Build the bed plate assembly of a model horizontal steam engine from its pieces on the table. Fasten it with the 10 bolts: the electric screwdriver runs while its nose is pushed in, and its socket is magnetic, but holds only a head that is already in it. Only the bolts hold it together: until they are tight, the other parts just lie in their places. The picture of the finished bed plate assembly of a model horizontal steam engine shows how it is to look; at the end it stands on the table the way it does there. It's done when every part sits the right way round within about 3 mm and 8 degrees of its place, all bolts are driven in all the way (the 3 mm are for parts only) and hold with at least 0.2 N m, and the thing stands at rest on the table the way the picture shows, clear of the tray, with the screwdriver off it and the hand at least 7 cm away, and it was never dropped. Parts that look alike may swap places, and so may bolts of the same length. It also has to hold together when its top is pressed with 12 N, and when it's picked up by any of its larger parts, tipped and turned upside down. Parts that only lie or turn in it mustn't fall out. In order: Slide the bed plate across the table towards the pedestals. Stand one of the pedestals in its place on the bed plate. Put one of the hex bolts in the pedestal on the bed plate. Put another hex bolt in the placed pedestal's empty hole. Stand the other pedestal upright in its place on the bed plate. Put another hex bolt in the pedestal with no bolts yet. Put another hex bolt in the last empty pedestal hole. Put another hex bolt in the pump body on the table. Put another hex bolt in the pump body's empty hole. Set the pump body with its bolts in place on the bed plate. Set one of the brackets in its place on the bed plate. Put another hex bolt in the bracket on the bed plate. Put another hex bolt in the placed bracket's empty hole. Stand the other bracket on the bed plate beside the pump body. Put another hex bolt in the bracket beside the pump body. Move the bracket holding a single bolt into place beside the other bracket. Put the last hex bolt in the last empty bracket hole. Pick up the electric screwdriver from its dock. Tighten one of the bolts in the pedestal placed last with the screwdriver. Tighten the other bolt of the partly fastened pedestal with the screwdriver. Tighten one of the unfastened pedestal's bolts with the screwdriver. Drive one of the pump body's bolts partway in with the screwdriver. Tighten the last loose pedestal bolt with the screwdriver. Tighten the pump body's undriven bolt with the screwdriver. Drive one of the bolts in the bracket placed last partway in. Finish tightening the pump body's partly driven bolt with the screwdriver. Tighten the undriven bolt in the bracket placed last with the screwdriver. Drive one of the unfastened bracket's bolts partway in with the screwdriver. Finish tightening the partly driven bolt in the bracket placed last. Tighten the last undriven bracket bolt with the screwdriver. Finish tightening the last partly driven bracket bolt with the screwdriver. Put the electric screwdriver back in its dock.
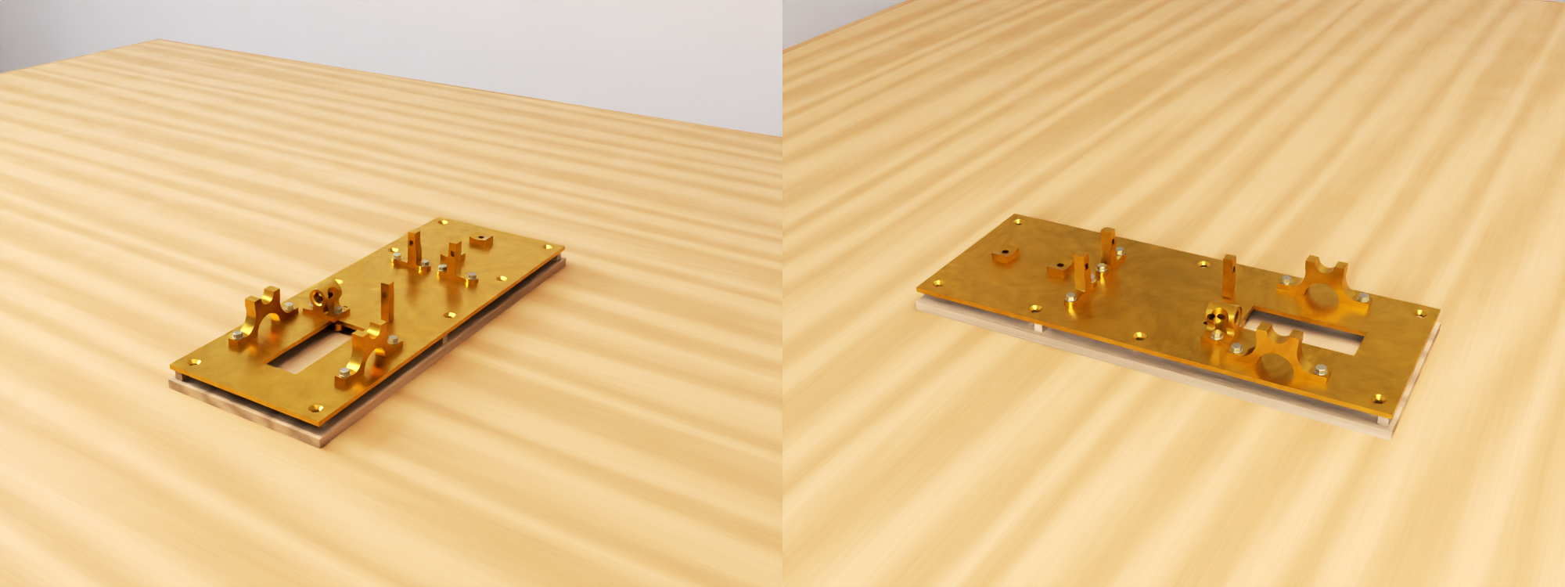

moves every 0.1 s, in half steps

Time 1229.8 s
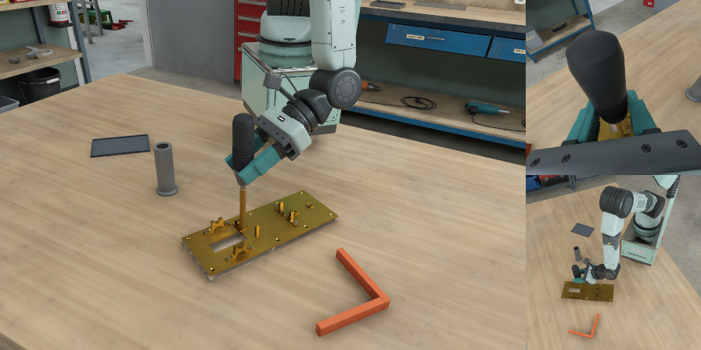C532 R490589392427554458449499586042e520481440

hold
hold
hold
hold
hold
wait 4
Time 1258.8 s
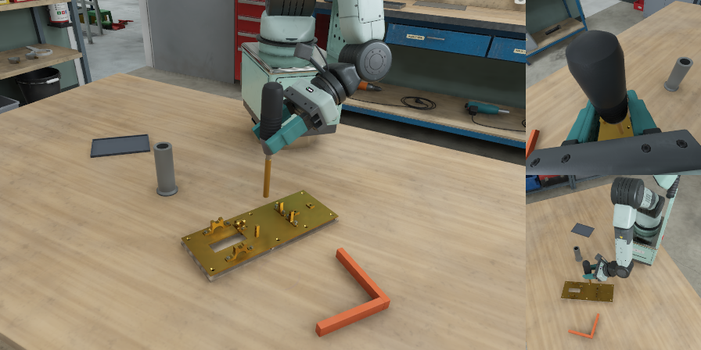C532 R502579404424553463455496589042e527472447

R530510533497506500500
R519514521498504499500
R509516511
R502514504500502500500
R500510500
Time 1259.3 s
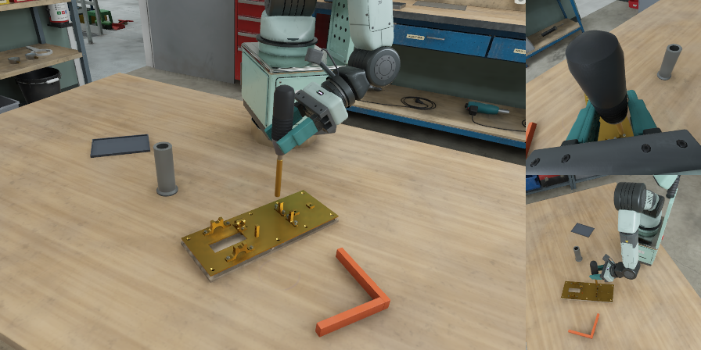C532 R507583409423553465458498591042e531474446

R500506500
R500504500
R500502500
hold
hold
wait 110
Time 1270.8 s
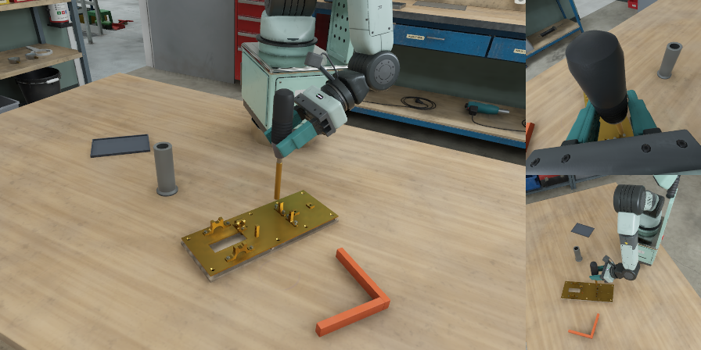C532 R506584409423553465458498591042e531475445

R499498504
R499498507
R501498508
R501502506
R500506503
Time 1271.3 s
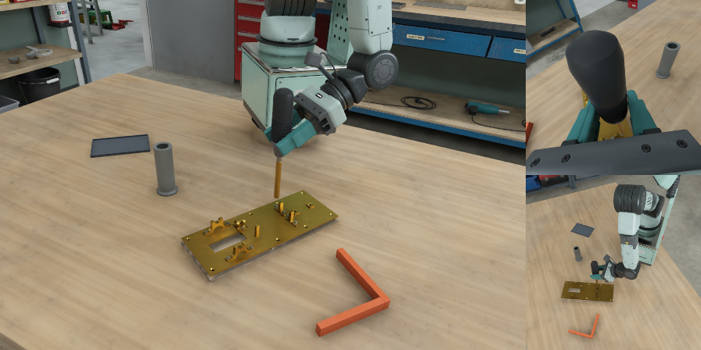C532 R506585410423553465458498591042e531475445

R499510502
R500512500
R500512500
R502510501
R502508501
